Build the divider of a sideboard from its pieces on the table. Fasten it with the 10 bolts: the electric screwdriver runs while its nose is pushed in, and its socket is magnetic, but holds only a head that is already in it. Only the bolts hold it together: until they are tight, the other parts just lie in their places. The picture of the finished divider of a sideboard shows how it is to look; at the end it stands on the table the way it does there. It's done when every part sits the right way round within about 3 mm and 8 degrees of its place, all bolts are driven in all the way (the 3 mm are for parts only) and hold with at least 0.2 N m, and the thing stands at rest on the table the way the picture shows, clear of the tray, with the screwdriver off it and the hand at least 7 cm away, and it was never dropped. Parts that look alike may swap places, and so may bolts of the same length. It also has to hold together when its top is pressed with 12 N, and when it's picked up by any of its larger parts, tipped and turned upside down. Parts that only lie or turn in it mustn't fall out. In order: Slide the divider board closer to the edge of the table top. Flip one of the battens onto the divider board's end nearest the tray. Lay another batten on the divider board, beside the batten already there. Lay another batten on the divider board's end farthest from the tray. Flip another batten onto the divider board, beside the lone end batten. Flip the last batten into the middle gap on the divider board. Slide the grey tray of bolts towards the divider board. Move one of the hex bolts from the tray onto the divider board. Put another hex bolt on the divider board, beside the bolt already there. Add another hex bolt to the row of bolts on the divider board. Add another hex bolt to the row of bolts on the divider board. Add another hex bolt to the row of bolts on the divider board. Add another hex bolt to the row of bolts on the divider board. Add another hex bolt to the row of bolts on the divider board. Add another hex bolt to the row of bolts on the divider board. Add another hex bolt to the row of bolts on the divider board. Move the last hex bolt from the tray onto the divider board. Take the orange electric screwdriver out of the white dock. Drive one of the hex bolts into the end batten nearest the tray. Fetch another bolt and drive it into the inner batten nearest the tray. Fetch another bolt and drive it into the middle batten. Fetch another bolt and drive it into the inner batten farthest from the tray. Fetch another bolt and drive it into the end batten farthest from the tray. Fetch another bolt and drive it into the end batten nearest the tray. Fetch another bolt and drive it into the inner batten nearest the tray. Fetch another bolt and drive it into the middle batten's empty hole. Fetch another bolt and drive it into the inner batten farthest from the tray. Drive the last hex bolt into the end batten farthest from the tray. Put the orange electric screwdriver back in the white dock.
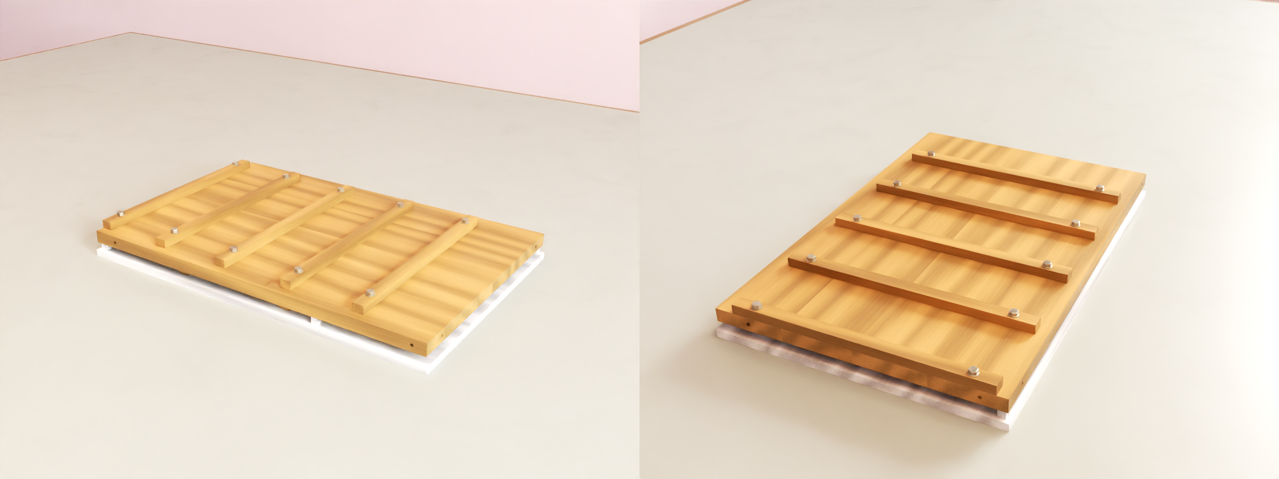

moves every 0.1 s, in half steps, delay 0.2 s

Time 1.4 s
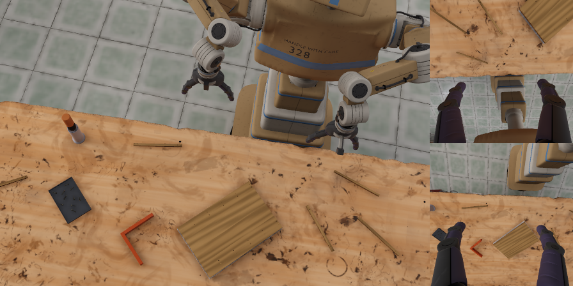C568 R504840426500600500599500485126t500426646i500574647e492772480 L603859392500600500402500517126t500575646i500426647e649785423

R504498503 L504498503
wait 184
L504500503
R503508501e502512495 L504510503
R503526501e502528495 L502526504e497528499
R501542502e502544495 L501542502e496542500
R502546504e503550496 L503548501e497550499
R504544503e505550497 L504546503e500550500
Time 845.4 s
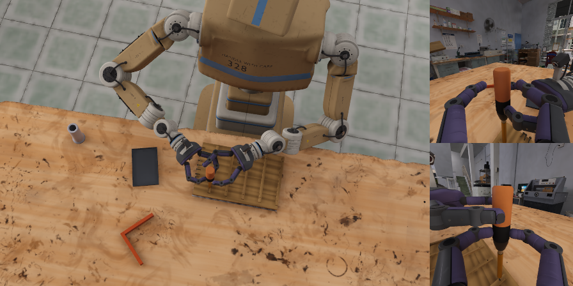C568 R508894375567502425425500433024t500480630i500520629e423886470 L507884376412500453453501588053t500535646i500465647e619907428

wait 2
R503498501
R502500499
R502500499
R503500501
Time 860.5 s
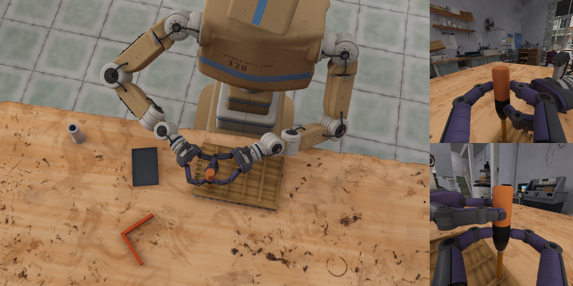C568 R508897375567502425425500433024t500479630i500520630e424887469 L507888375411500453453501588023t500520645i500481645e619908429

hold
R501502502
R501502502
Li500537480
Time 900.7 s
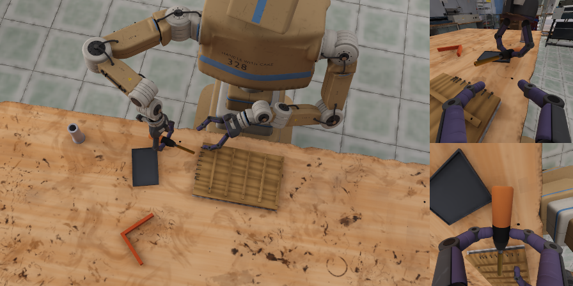C568 R467923419516597484543508590023t500480630i500520630e417844464 L500920423410535473471501596059t500538646i500462646e619917446

R502520513498480514500e514500479 L500504500
R507520505499490507500 L501506502e499500503
R509514500 L503502501
R511508499 L504500503
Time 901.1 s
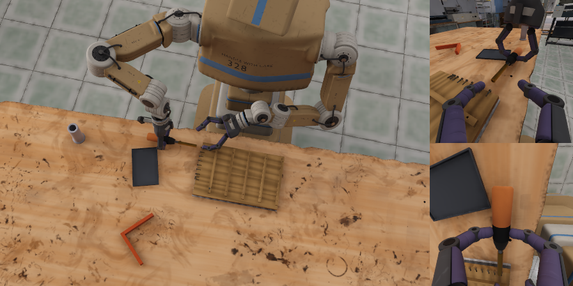C568 R466929422505599484522514597023t500480630i500520630e420843459 L499923423411536473471502596059t500538646i500462646e618919446

hold
R504498503500500500500
hold
R503496501
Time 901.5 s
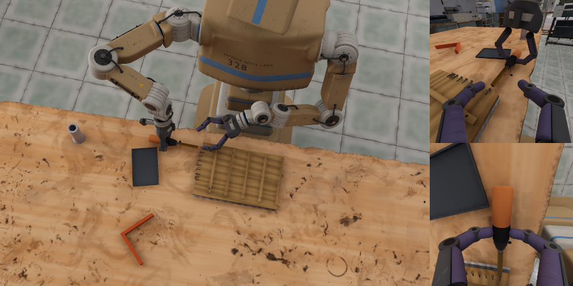C568 R467932422505599484521514597023t500480630i500520630e421843457 L500924423411536473471502596059t500538646i500462646e619918447

hold
hold
L501498502
hold
hold
hold
hold
Ri500480488
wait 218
Ri500480487
hold
hold
hold
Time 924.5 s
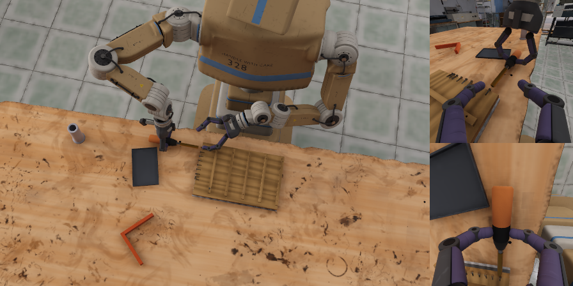C568 R467932422505599484521514597023t500480630i500520630e421844457 L500924423411536473471502596059t500538646i500462646e619918447

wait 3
R502496504499500498500
R502498504498500496500
R502498504498500496500
R502496504500500496500
R502496504
R502496504499500498500
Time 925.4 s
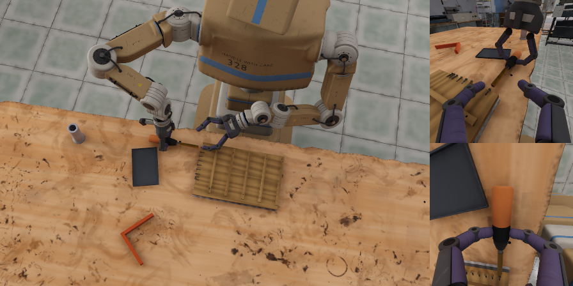C568 R467932422507598483521515597023t500480630i500520630e420844459 L499924423411536473471502596059t500538646i500462646e619918447

hold
hold
R503496501
hold
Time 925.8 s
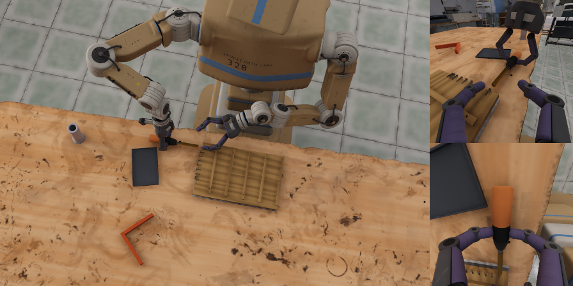C568 R467932423509598483521515597023t500480630i500520630e419845460 L500924423411536473471502596059t500538646i500462646e619918447

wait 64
R503496501 L502498504
R504498500 L502500508
R506498499 L501504511
R507498501 L502506513500498500500
R507496501 L502506508
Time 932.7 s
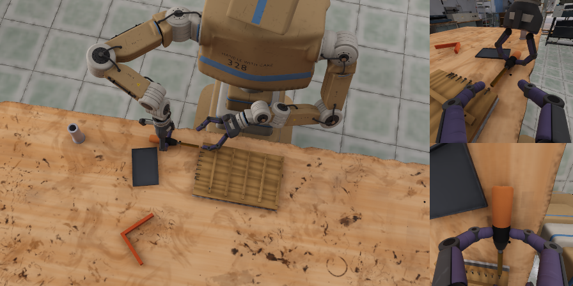C568 R468932422509598483521515597023t500480630i500520630e419845460 L499924424411536473471502596059t500538646i500462646e619918447

R507494501 L503504505
L504504503
R505496502 L503502501
hold
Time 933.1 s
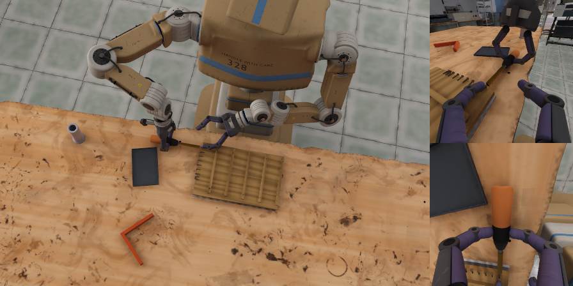C568 R469932422509598483521515597023t500480630i500520630e420845459 L500926425411536472471502596059t500538646i500462646e619919449

L501498502
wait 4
L503500501
L503502501
L501504502
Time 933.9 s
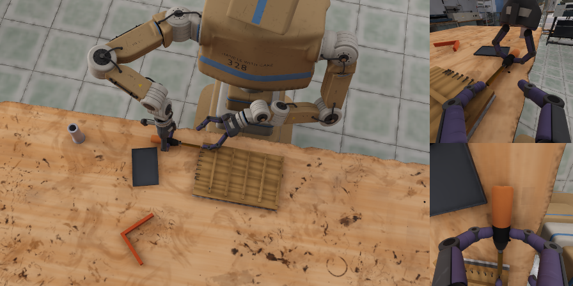C568 R469932422509598483521515597023t500480630i500520630e420845458 L499926425411536472471502596059t500538646i500462646e619919449

L501504502
L502504504
L504506503
L503504501
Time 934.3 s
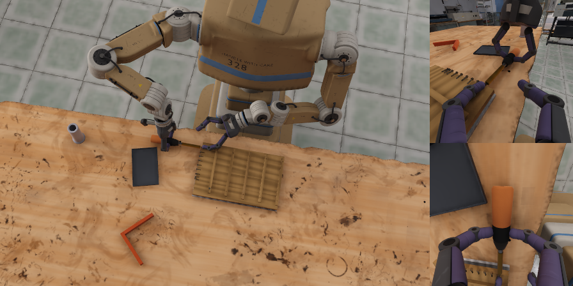C568 R469932422509598483521515597023t500480630i500520630e420845458 L499927425411536472471502596059t500538646i500462646e619919450

Li500500501
hold
hold
Li500499501e491512536
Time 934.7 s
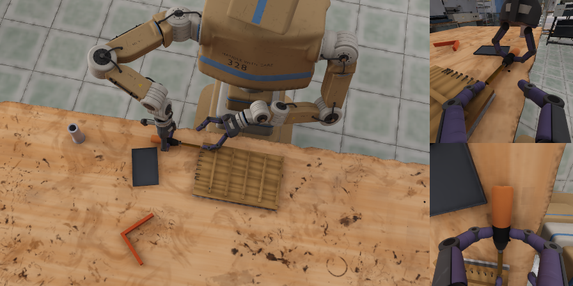C568 R469932422509598483521515597023t500480630i500520630e420845458 L499928425411536472471502596059t500538646i500462646e619919450

hold
R504496503
R506496499
R506496499 Li500499500
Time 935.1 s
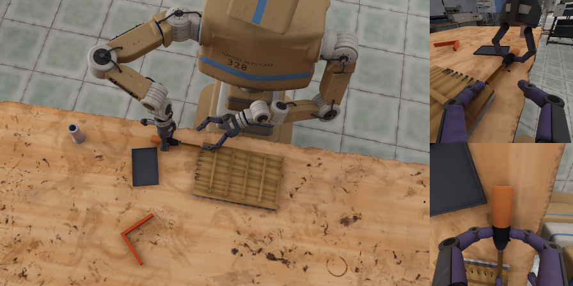C568 R469932422509598483521515597023t500480630i500520630e420845458 L500928425411536472471503596059t500538646i500462647e618921455

R505496502
R505496502
Li500498500
hold
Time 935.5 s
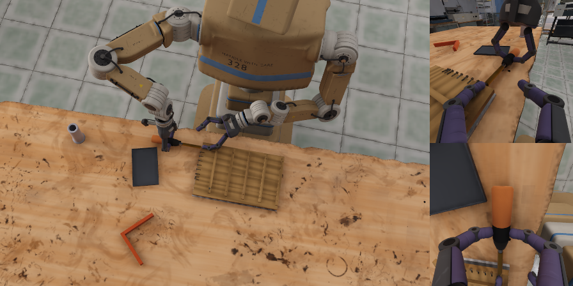C568 R470932422509598483521515597023t500480630i500520630e421845458 L500928425411536472471503596059t500538646i500463647e618921455

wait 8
R504496500
R506496499
hold
R507494501 Li500499501
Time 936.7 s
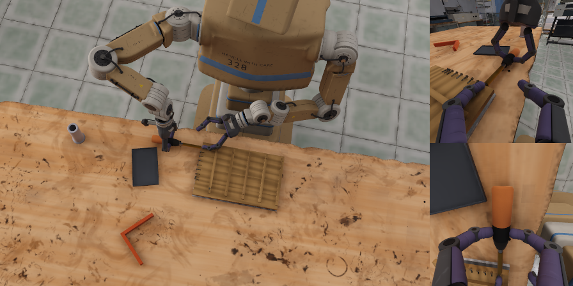C568 R470933422509598483521514597023t500480630i500520630e421845457 L500928425411536472471502596059t500538646i500462646e618921455

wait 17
Li500499500
Li500499500
Li500499500
Li500500501
Li500500501
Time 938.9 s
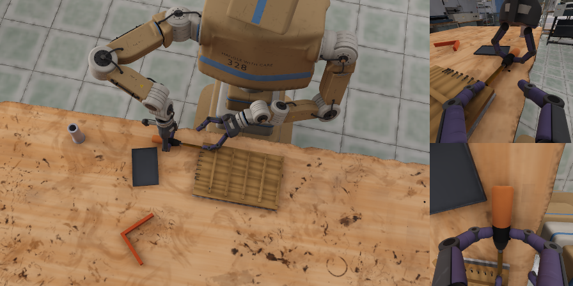C568 R470932422509598483522514597023t500480630i500520630e421845457 L500928425411536472470503595059t500538646i500462647e618921455

hold
hold
hold
L501504502i500499500
Li500499500
Li500500499
hold
hold
Li500500501
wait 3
Li500500501
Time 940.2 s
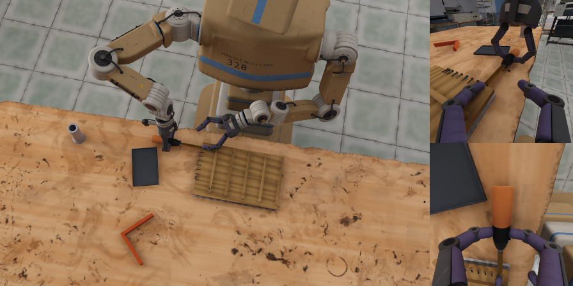C568 R470932422509598483522514597023t500480630i500520630e421845457 L500928425411536472471503596059t500538646i500462646e618921455

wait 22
Li500499500
hold
hold
hold
hold
hold
hold
hold
hold
Li500500501
hold
hold
hold
hold
hold
hold
hold
hold
hold
hold
hold
hold
hold
hold
hold
Li500499500
hold
hold
hold
hold
hold
hold
hold
hold
hold
hold
hold
hold
Li500500501
hold
hold
hold
hold
hold
R504496500
hold
R502496499
R500494500
R498494501
R496496504
R496498504 Li500499500
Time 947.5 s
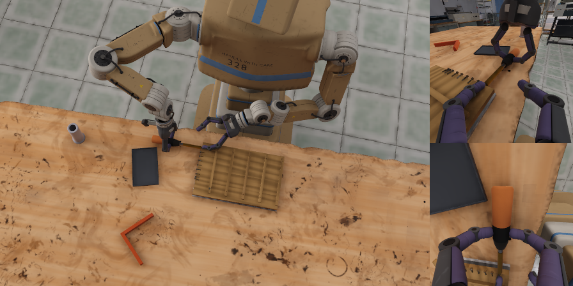C568 R470932422509598483521514597023t500480630i500520630e421845457 L500928425411535472470503596059t500538646i500462647e618921455

hold
hold
hold
hold
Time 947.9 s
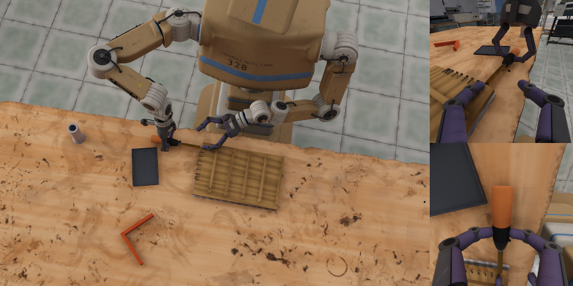C568 R469933422509598483521515597023t500480630i500520630e420845458 L500928425411535472471503596059t500538646i500462647e618921455

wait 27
Li500500501
Li500500501
Li500500501
Li500500499
Li500500499
hold
hold
Li500499501
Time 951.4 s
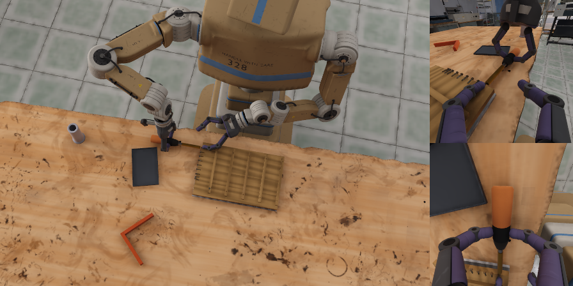C568 R469933422509598483521515597023t500480630i500520630e420845458 L500928425411536472471503596059t500538646i500462646e618921455

hold
hold
Li500499501
hold
Li500499501
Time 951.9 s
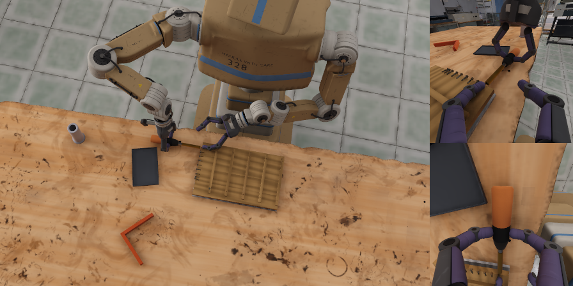C568 R469933422509598483521515597023t500480630i500520630e420845458 L500928425411536472471503596059t500538646i500462646e618921455

hold
hold
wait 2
Li500498501
hold
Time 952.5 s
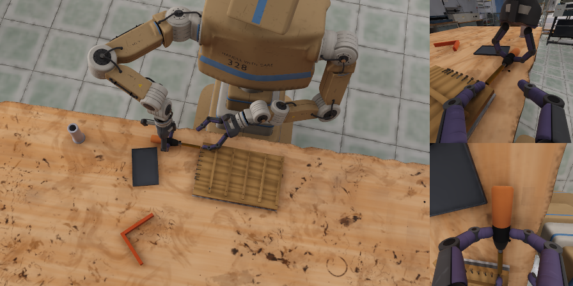C568 R469933422509598483521515597023t500480630i500520630e420845458 L500928425411535472471503596059t500538646i500463647e618921455

hold
hold
Li500498500
hold
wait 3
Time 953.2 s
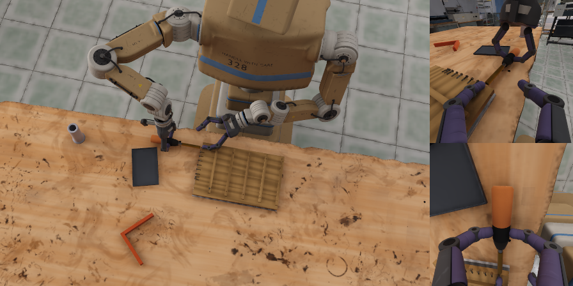C568 R469933422509598483521515597023t500480630i500520630e420845458 L500928425411535472471503596059t500538646i500462647e618921455

hold
hold
Li500497500
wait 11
Li500498501
R501494502
hold
R501492502 L501502502
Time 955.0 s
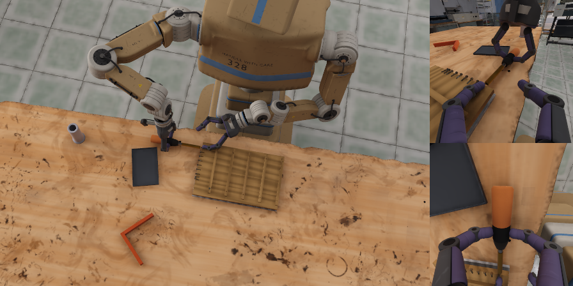C568 R469933422509598483521515597023t500480630i500520630e420845458 L499928425411535472471503596059t500538646i500462647e618921455

R500492500 L501500502
R498492501 L502498499
L501494497
R497494504 L501490497503500501500i500498500
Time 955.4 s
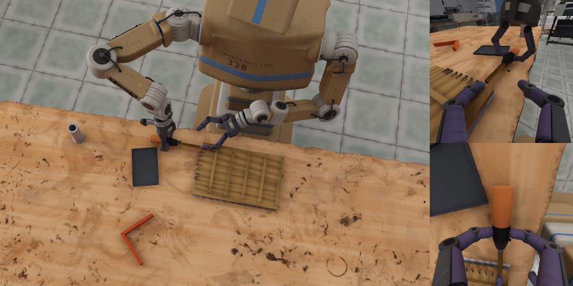C568 R469932422509598483521515597023t500480630i500520630e420845459 L499928425411536472471502596060t500538646i500462647e618921455

R496494502501500502500 L501486497
R496494502 L500484496503502501500i500501499
L500484496
L501488497
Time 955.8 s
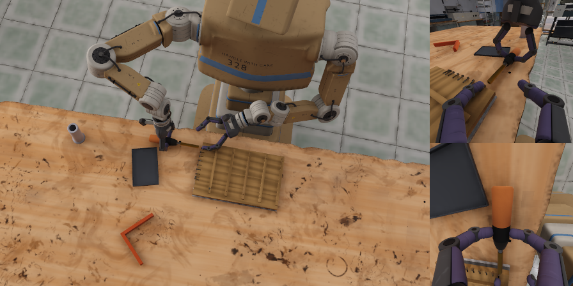C568 R468931422508598484521514597023t500480630i500520630e420844459 L499926424411536472471501596061t500538646i500460647e618920454

L502492499i500501500
hold
hold
hold
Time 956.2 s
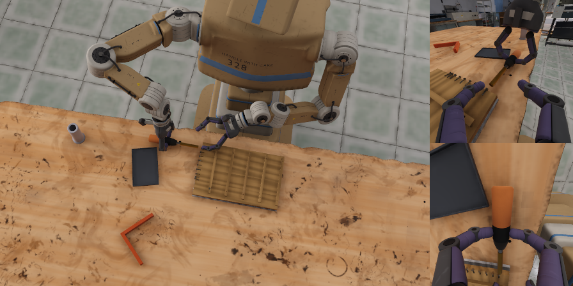C568 R467931422508598484521514597023t500480630i500520630e420844459 L499924423411536473471500596059t500538646i500462646e617920452

hold
hold
hold
hold
hold
hold
hold
hold
hold
hold
hold
hold
hold
hold
hold
hold
hold
hold
hold
hold
hold
hold
hold
hold
hold
hold
Rt500513493
hold
hold
hold
hold
hold
hold
hold
hold
hold
hold
hold
hold
hold
hold
hold
hold
hold
hold
hold
hold
hold
hold
hold
hold
hold
hold
hold
hold
hold
hold
hold
hold
hold
hold
hold
hold
hold
hold
hold
hold
hold
hold
hold
hold
hold
hold
hold
hold
hold
hold
hold
hold
hold
hold
hold
hold
hold
hold
Rt500513492
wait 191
R503496501t500513493i500481488 L504498503
R504496500 L504502504
R508496498 L504504504
R510496497t500512493 L504506504
R508498498i500482489 L504506504497500499500
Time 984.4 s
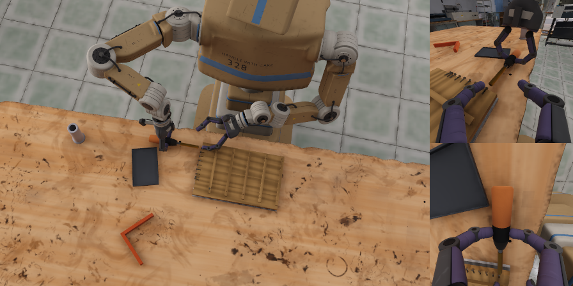C568 R468931422508598484521514597023t500480630i500520630e420844459 L499925424411536473471500596059t500538646i500462646e617920452

R507498501 L502506504
L501504502
R505494502
hold
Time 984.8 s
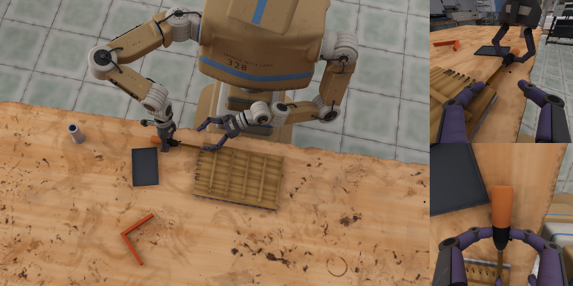C568 R469932421508598484521514597023t500479630i500520630e421845458 L500927424411536473471501596059t500538646i500462646e618920453

hold
R501496502
L501498502
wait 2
L503500501
L503502501
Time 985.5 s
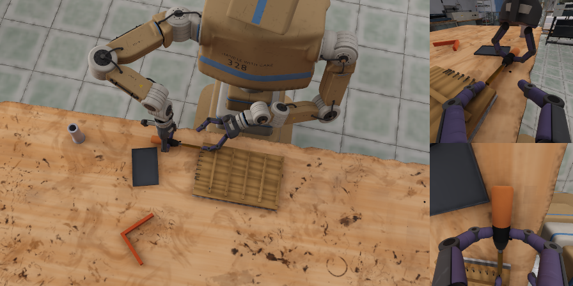C568 R469932421508598484521514597023t500479630i500520630e421844457 L500927424411536473471501596059t500538646i500462646e618920453

L503504501
L502504504
L502506504
hold
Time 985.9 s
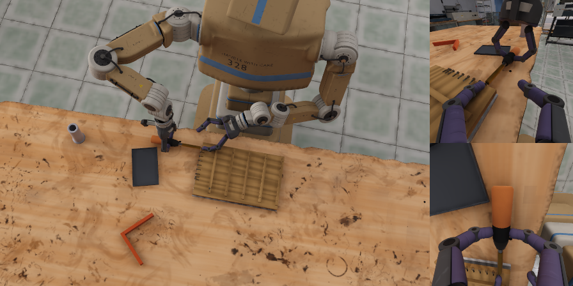C568 R469932421508598484521514597023t500479630i500520630e421844457 L500928424411536473471501596059t500538646i500462646e618920454

L503504501
hold
hold
hold
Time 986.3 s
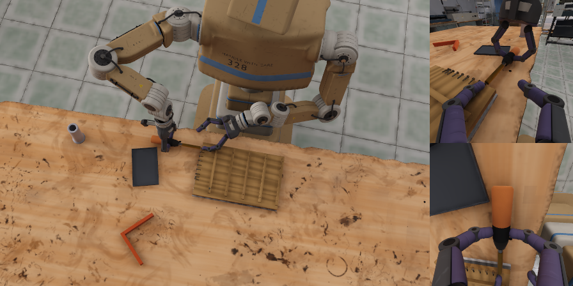C568 R469932421508598484521514597023t500479630i500520630e421845457 L500928424411536473471502596059t500538646i500462646e618921454

Le488510533
hold
hold
hold
R503496501
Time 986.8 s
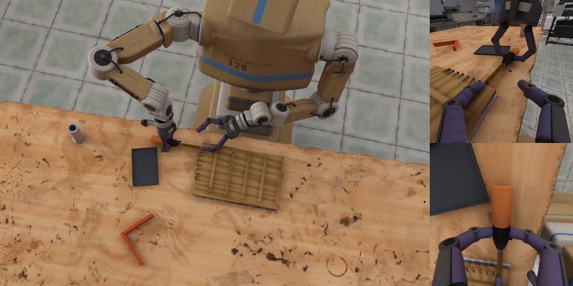C568 R469932421508598484521514597023t500479630i500520630e421845457 L500928424411536473471502596059t500538646i500462646e617922458

Li500500501
hold
hold
hold
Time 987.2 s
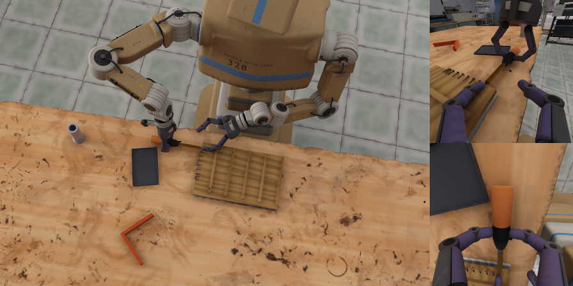C568 R469932421508598484521514597023t500479630i500520630e421845457 L500928424411536473471502596059t500538646i500462646e617922458

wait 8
Li500500499
hold
hold
Li500499500
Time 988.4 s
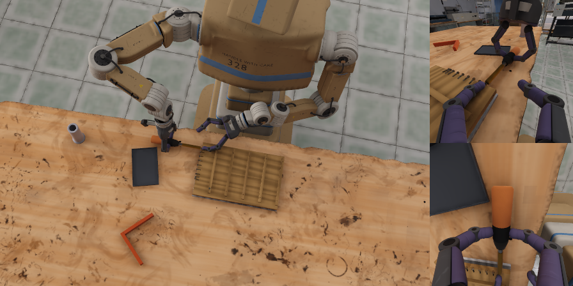C568 R469932421508598484521514597023t500479630i500520630e421845457 L500928424411536472471502596059t500538646i500462646e617922458

hold
hold
Li500500501
hold
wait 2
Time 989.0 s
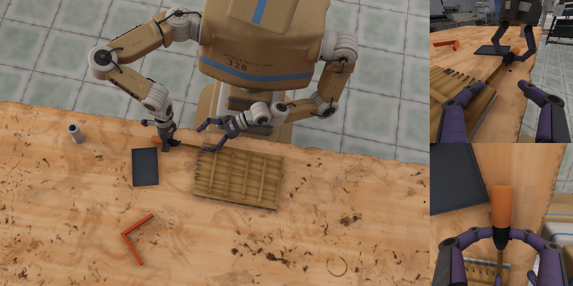C568 R469932421508598484521514597023t500479630i500520630e421845457 L500928424411536473471502596059t500538646i500462646e617922458

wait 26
R503494501
hold
R505494502 Li500499501
R505494502
R504494500
R504496500
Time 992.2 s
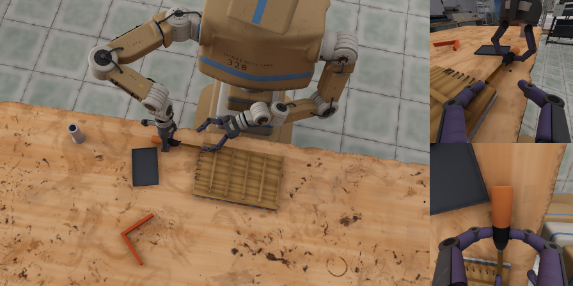C568 R470931421508598484521514597023t500479630i500520630e421844457 L500928424411536472471502596059t500538646i500462647e617922458

hold
hold
R504496500
Li500501500
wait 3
